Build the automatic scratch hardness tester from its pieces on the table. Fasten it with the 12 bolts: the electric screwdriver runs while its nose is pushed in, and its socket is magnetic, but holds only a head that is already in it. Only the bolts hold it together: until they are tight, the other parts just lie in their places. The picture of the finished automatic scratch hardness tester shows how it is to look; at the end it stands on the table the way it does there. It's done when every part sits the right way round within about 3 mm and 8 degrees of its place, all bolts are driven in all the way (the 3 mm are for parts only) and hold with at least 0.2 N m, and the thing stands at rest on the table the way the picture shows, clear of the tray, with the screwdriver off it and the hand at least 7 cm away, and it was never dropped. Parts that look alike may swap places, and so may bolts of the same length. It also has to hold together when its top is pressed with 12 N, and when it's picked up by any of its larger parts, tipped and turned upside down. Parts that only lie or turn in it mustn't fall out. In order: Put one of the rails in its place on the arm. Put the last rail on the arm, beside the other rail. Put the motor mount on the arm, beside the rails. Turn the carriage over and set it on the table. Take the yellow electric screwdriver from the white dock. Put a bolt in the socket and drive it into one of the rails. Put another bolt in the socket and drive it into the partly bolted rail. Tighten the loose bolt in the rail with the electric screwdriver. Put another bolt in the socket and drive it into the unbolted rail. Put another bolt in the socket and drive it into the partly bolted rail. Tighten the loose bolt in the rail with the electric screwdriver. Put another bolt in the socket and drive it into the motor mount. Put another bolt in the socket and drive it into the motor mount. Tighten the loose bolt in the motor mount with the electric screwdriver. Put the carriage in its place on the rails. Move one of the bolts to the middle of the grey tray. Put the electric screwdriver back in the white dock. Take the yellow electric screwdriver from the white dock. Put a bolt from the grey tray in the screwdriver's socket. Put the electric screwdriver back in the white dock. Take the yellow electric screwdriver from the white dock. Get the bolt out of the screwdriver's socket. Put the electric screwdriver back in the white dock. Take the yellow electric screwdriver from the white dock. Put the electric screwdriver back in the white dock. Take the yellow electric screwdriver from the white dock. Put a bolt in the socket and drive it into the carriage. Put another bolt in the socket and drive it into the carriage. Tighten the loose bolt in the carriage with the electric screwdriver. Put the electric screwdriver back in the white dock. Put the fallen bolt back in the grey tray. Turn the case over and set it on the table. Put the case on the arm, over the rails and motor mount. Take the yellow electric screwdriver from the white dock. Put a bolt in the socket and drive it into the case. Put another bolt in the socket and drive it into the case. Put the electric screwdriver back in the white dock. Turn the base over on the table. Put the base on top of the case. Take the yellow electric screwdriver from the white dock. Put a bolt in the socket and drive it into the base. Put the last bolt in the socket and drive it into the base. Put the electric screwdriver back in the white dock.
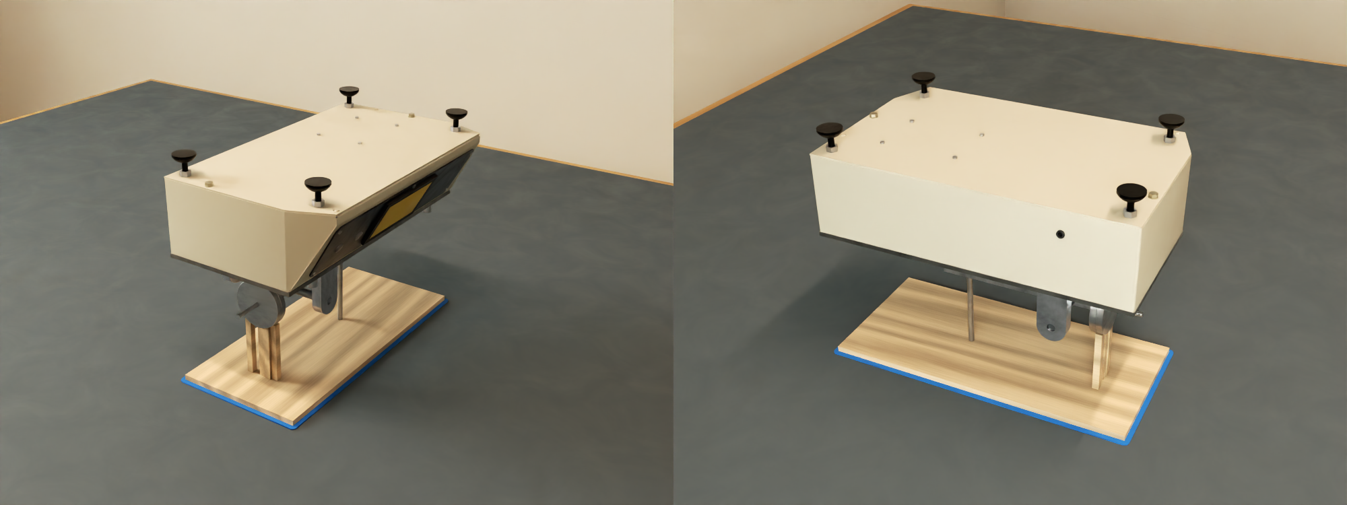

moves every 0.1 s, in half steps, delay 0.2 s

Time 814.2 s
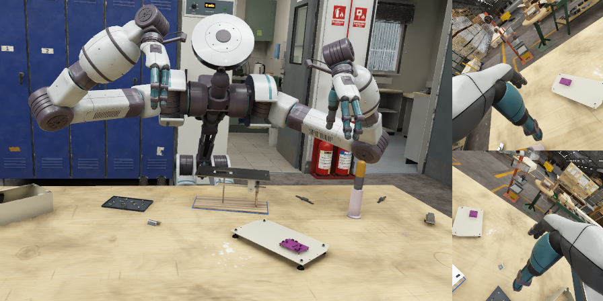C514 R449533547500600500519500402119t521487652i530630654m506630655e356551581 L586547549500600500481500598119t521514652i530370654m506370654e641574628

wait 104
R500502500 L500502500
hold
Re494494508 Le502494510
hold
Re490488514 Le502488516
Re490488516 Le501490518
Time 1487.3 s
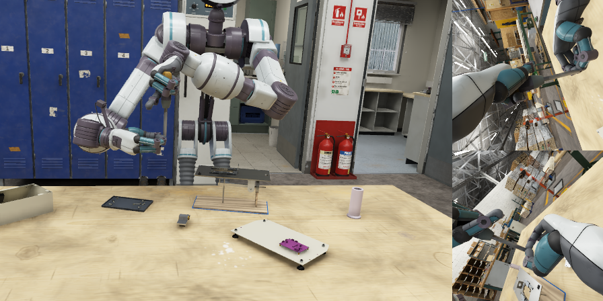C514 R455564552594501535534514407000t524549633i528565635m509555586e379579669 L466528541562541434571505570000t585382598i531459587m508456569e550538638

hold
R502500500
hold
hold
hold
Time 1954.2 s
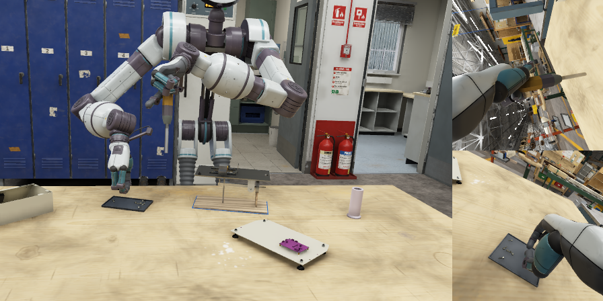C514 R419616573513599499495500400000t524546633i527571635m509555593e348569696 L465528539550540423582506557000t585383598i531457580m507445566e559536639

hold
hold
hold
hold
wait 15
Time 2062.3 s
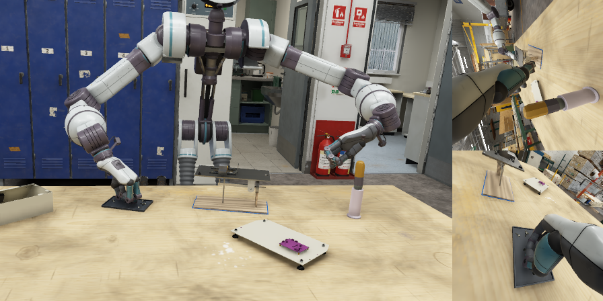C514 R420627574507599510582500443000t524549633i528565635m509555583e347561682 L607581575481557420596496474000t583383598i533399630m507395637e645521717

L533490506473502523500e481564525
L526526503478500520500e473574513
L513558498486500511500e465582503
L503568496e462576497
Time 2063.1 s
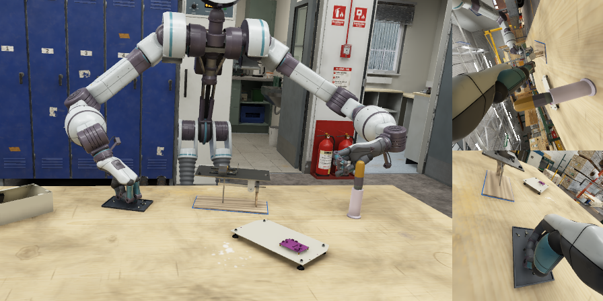C514 R420627574507599510582500443000t524549633i528565635m509555583e346561682 L614587576471535411596508472000t583383598i533399630m507395637e636544722

hold
hold
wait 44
L501502494e491512494
L503504484
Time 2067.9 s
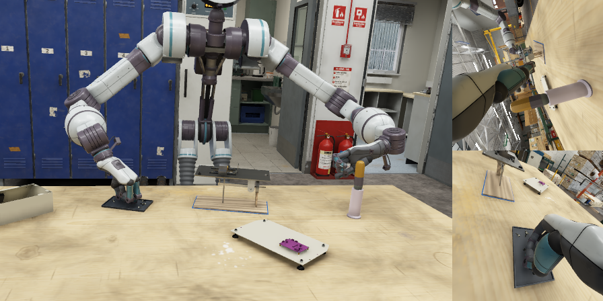C514 R420627574507599510582500443000t524549633i528565635m509555583e347561682 L614589576472535411596507472000t583383598i533399630m507395637e635546722

L503508472e475526471
L506510460500498500500e468532457
L504512456e462532452
L506510458
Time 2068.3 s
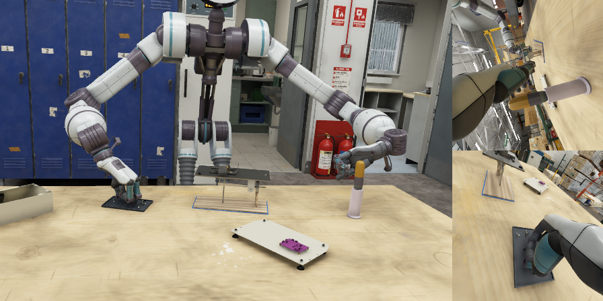C514 R420627574507599510582500443000t524549633i528565635m509555583e347561682 L615589573471535411596507472000t583383598i533399630m507395637e632549719

L505506466
L505504476
L503502484
L504500491
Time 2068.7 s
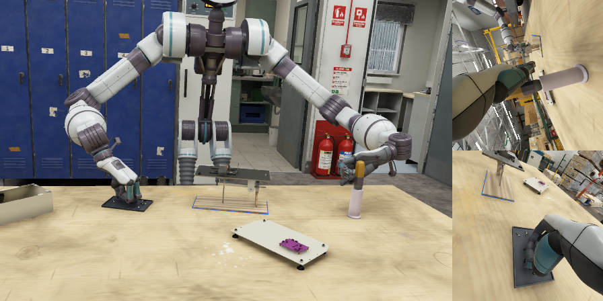C514 R420627574507599510582500443000t524549633i528565635m509555583e347561682 L616591565472534411596508472000t583383598i533399630m507395637e626553709

L503500494
hold
hold
Li500504499m500504498
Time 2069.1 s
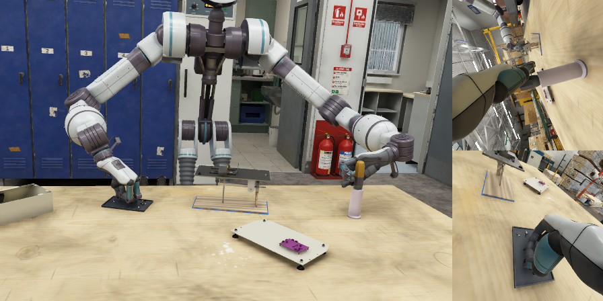C514 R420627574507599510582500443000t524549633i528565635m509555583e347561682 L617592562472535410596507473000t583383598i533399630m507395637e625553706

Li499515493m500516492
Li499516492m500518491
Li500515491m500517490
Li500512489m500514488
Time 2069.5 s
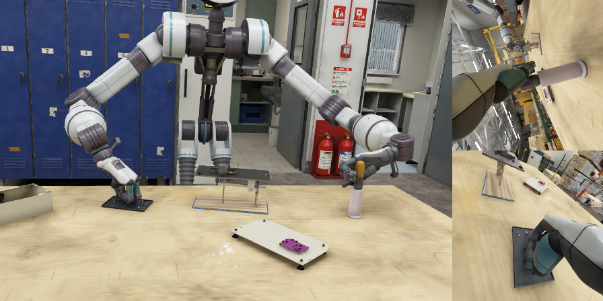C514 R420627574507599510582500443000t524549633i528565635m509555583e347561682 L617591562472535410596507473000t583383598i532409626m507405632e625553706

Li500511489m500512487
Li500498502m500511487
Lm500509486
Lm500509486
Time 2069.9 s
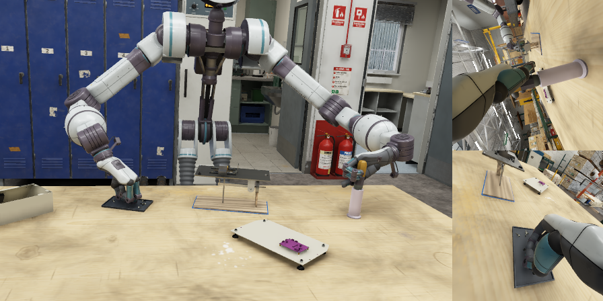C514 R420627574507599510582500443000t524549633i528565635m509555583e347561682 L617591562472535410596507473000t583383598i532424613m507423617e625553706

Lm500509486
Lm500508485
Li500502498m501500500
Lt499499500i500503497m500500499
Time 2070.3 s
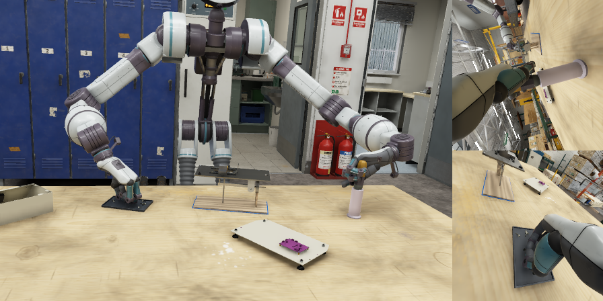C514 R420627574507599510582500443000t524549633i528565635m509555583e347561682 L617591562472535410596507473000t583383598i532417620m507434601e625553706

L501498504t498499500i500504497m500500499
Lt497498500i500505496m499501498
L500500502500500500500t494497499i500505495m500501497
L500500502t494497499i500505495m500501497
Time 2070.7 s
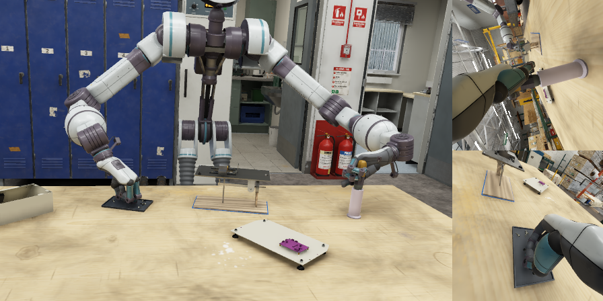C514 R420627574507599510582500443000t524549633i528565635m509555583e347561682 L617591562472535410596507473000t582382598i532421617m507436599e625553706

L498500502t495498499i500504496m500501496
L496500499502500498500t495498499i500503497
L496500499t496498499i500503497m500501496
L496500499502500498500i500503497m500501496
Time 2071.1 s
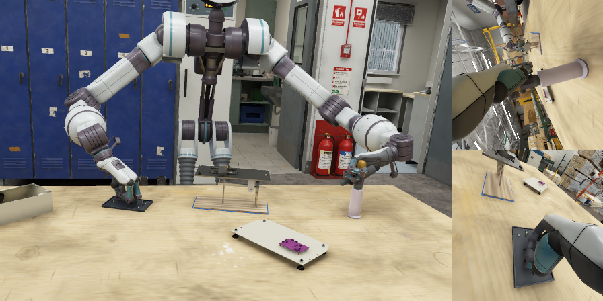C514 R420627574507599510582500443000t524549633i528565635m509555583e347561682 L616592562472535411596507473000t576379597i532426612m507437597e625553706

L496502499t498499500i500503497
L496502499502500498500i499503497m500501496
L496502499t499500500i499503497m500501496
L494502499502500498500t502501500i500503496
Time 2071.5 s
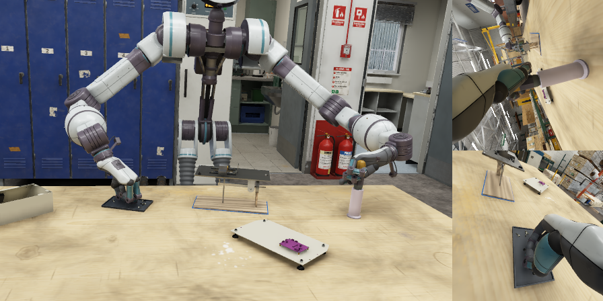C514 R420627574507599510582500443000t524549633i528565635m509555583e347561682 L615592561473537411596507473000t573377596i533429610m507439595e625553706

L494502499t505503501m500501496
L494502499502500498500t509504502i500503496
Lt509504502m500501496
L498502500
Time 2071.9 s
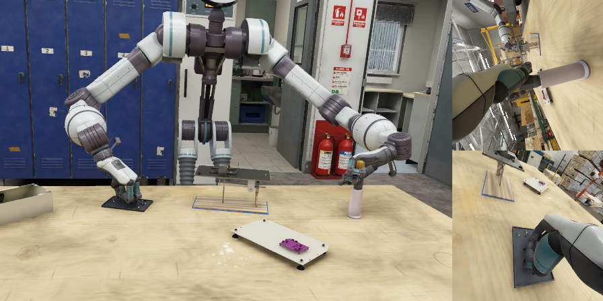C514 R420627574507599510582500443000t524549633i528565635m509555583e347561682 L614592561473538412596506473000t575378597i533432608m507440593e625553705

Li500502496m500501496
Li500502496
Li500502496m500501496
Li500502496
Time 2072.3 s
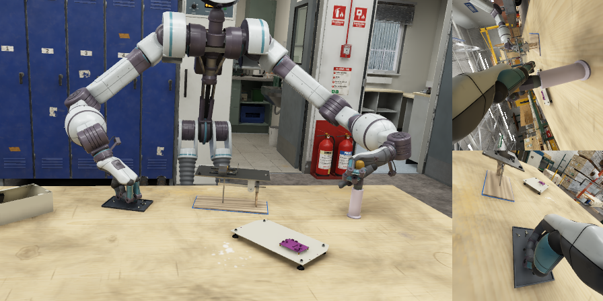C514 R420627574507599510582500443000t524549633i528565635m509555583e347561682 L614592561473539412596506473000t583382598i532434607m507442592e625553705

L500500502500498500500i500502496m500501496
Li500502496
Li500502496m500500495
Li500502496
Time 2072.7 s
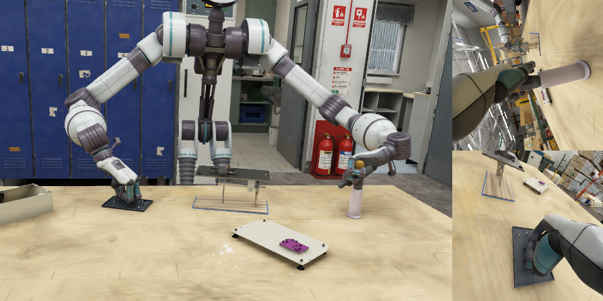C514 R420627574507599510582500443000t524549633i528565635m509555583e347561682 L614593561474539412596506474000t584382598i532435606m507443592e625553705

Li500502496m500500495
Li500502496
Li500502496
Li500502496m500500495
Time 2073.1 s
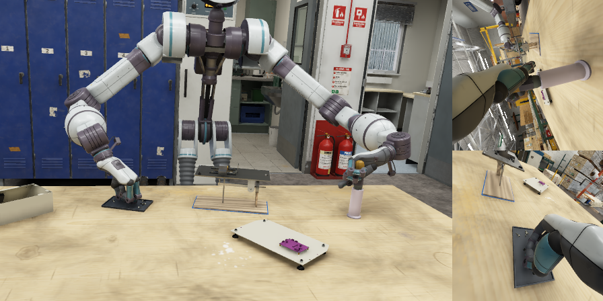C514 R420627574507599510582500443000t524549633i528565635m509555583e347561682 L614593561474539412596506474000t584382598i532436606m507443591e625553705

hold
Li500502496
Lm500500495
L502496500
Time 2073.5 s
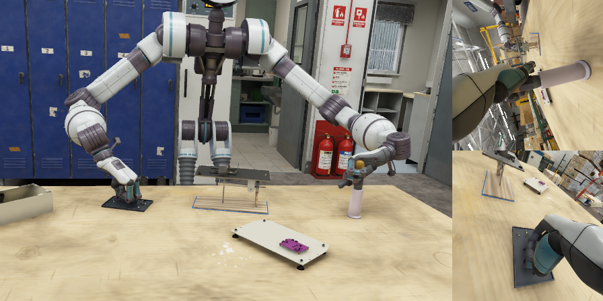C514 R420627574507599510582500443000t524549633i528565635m509555583e347561682 L614592561474539412596506474000t584382598i532437605m507444591e625553705

L502492500i500502496
L502478500m500500495
L502460502i500502496
L500444500
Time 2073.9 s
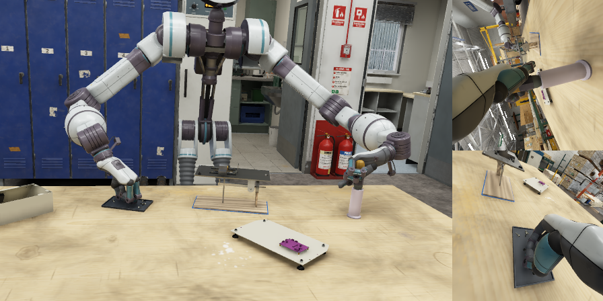C514 R420627574507599510582500443000t524549633i528565635m509555583e347561682 L614592561474539412596506474000t584382598i532438605m507445590e625553705

L498432500i500502495m500500495e523472507
L498422500
L500420502i500502495
L500420502502502500500
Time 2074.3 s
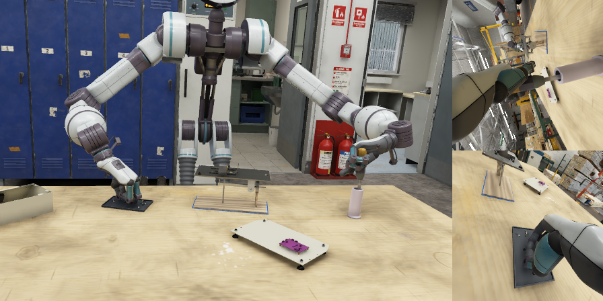C514 R420627574507599510582500443000t524549633i528565635m509555583e347561682 L614579560474539411596506474000t584382598i532439604m507446589e628549707

L498424502i500502495m500499495e520468502
L498438502
L500458502m500499495
L500476502i500502495
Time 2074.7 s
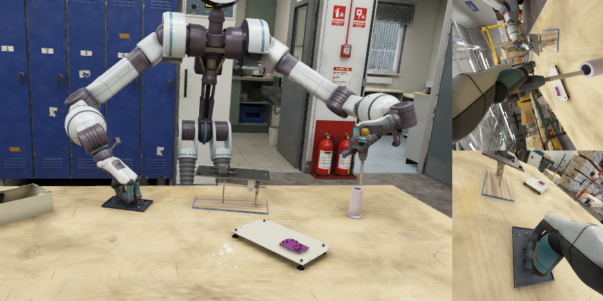C514 R420627574507599510582500443000t524549633i528565635m509555583e347561682 L613563561474539412596506474000t584382598i531440604m507446589e633543708

L500490500m500499495
L500498500
Li500501494m500499495
Li500501494
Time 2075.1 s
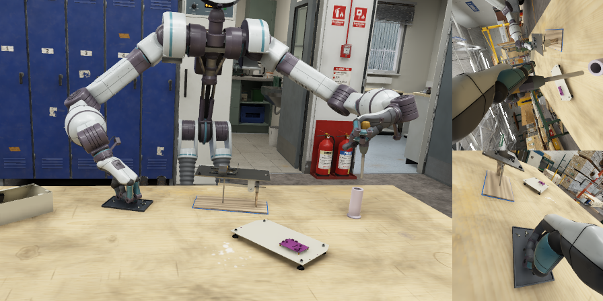C514 R420627574507599510582500443000t524549633i528565635m509555583e347561682 L613559561473539412596506473000t584382598i531442604m507447588e634541709

Lm500499495
Li500501494m500499495
hold
Li500501494m500499495
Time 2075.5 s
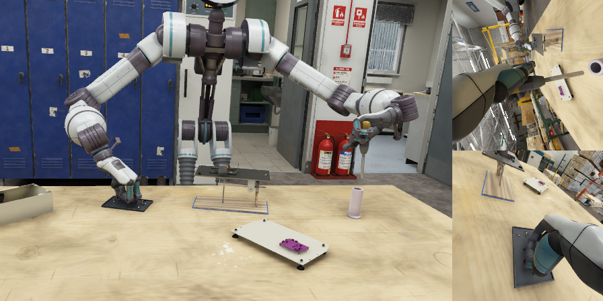C514 R420627574507599510582500443000t524549633i528565635m509555583e347561682 L613559561473539412596506473000t584382598i531442603m507448588e634541708

hold
Li500501494m500499495
hold
Lm500499494
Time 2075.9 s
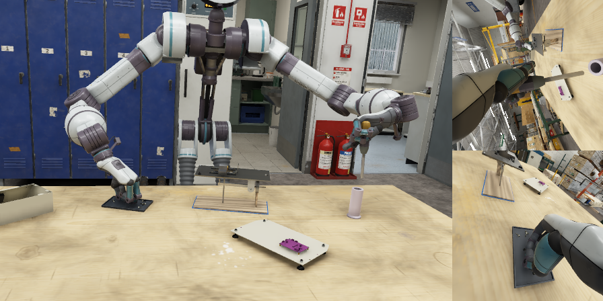C514 R420627574507599510582500443000t524549633i528565635m509555583e347561682 L613559561473539412596506473000t584382598i531443603m507448587e634541708

Li500501494
hold
hold
Li501501494
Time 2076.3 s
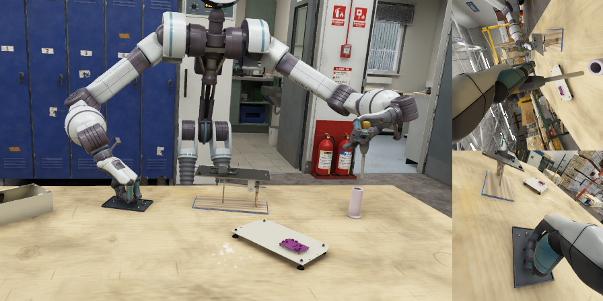C514 R420627574507599510582500443000t524549633i528565635m509555583e347561682 L613559561473539412596506473000t583382598i531443602m507449586e634541708

hold
hold
Li500501494m500499494
hold
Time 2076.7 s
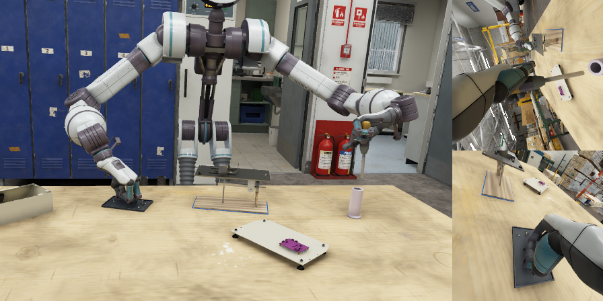C514 R420627574507599510582500443000t524549633i528565635m509555583e347561682 L613559561473539412596506473000t583382598i532444602m507449586e634541708

hold
Li500501494
hold
Li500501494m500498494
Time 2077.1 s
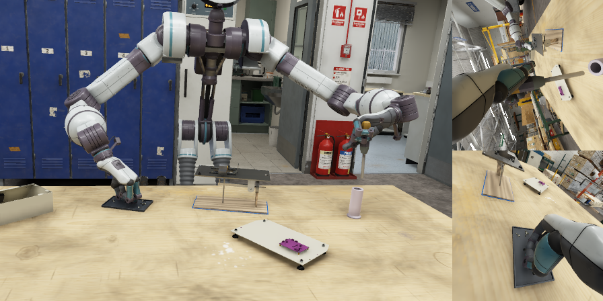C514 R420627574507599510582500443000t524549633i528565635m509555583e347561682 L613559561473539412596506473000t583382598i531445602m507450585e634541708

hold
Li500501494m500498494
hold
Li500501493m500498494
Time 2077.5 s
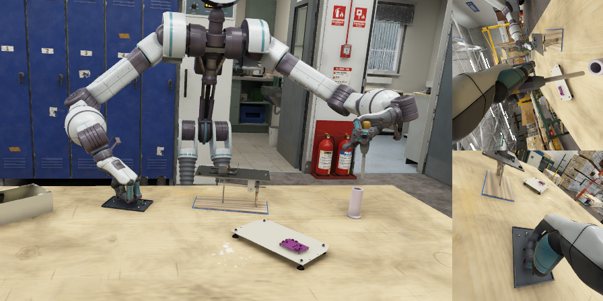C514 R420627574507599510582500443000t524549633i528565635m509555583e347561682 L613559561473539412596506473000t583382598i531446601m507450585e634541708

hold
Lm500498494
hold
hold
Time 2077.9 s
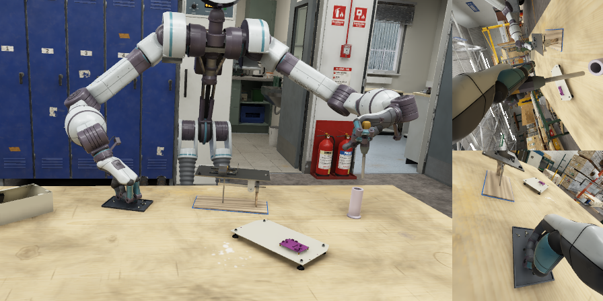C514 R420627574507599510582500443000t524549633i528565635m509555583e347561682 L613559561473539412596506473000t583382598i531447601m507451584e634541708

hold
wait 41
L490496498502498498500
L476494495502496498500
L450488494502492500500e504502513
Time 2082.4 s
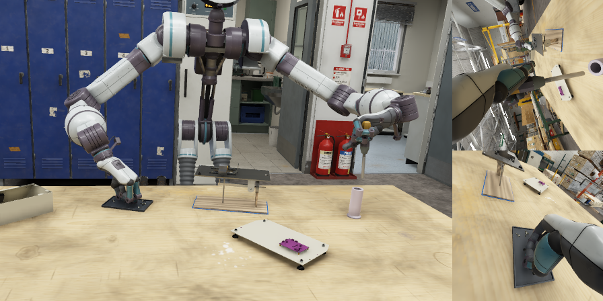C514 R420627574507599510582500443000t524549633i528565635m509555583e347561682 L613559561473539412596506473000t583381598i531447601m507451584e634541708

L422482491502488500500
L405478488500484500500m500498494e503502515
L395474486500482502500i501501493
L393474485500482502500e502494500
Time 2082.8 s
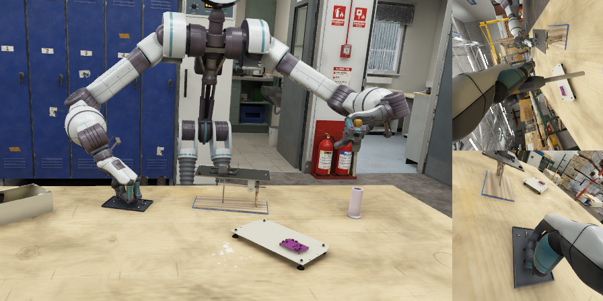C514 R420627574507599510582500443000t524549633i528565635m509555583e346561682 L604557559478540411598506479000t583381598i531447601m507451584e634542710

L391476485502484502500
L393474485500484502500m500498494e504482480
L391476485500482502500
L395476486502484500500
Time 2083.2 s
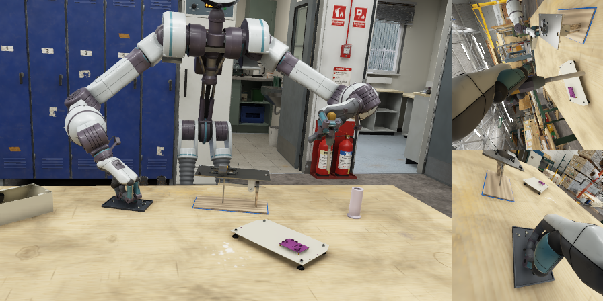C514 R420627574507599510582500443000t524549633i528565635m509555583e347561682 L582552556490540409599507492000t583381598i531448600m508452583e634541710

L397474486502484502500i500500493
L399476486500484502500m500498494
L397480486500486502500
L399480484500486500500i500500493
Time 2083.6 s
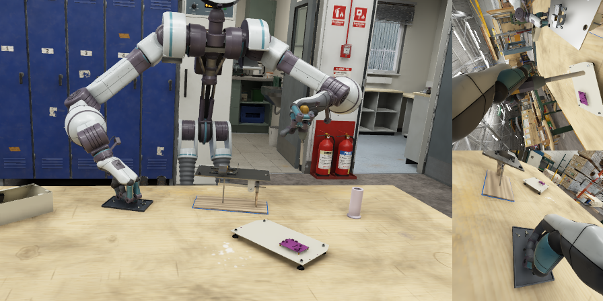C514 R420627574507599510582500443000t524549633i528565635m509555583e347561682 L561548552501540409600507505000t583381598i531448600m508452583e634537703

L397478484500484502500
L393478485502482502500m500497494e401586442
L393476485502480502500
L393474485500480502500
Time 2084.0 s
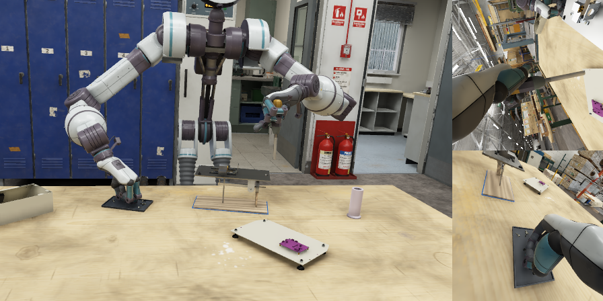C514 R420627574507599510582500443000t524549633i528565635m509555583e347561682 L540544549511540409598508515000t583381598i531449599m508453582e622547692

L391472485500480500500
L389474487500480500500i500500493
L389472485500480502500
L389476485500480502500
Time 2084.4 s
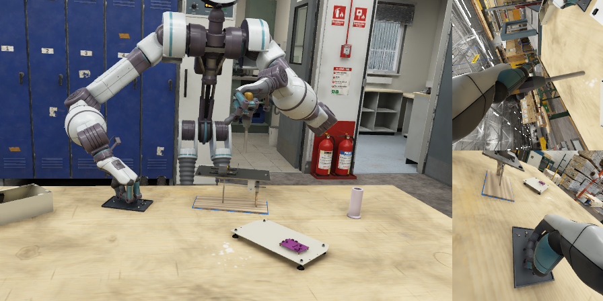C514 R420627574507599510582500443000t524549633i528565635m509555583e347561682 L518540546522540411596509528000t583381598i531449599m507453582e599561678

L389476483500482500500m500497494e377514441
L387478482500482500500i501500493e396488437
L390476481500482502500
L392476481500482502500m500497494e386484449
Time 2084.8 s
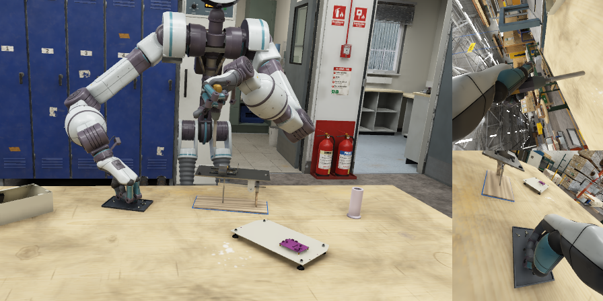C514 R420627574507599510582500443000t524549633i528565635m509555583e347561682 L496535542533540415591510540000t583381598i531449599m507453582e574567666

L396478482502482502500i500500493
L407476486500484500500
L431482491500488500500m500497494e428480474
L458490496e470478478
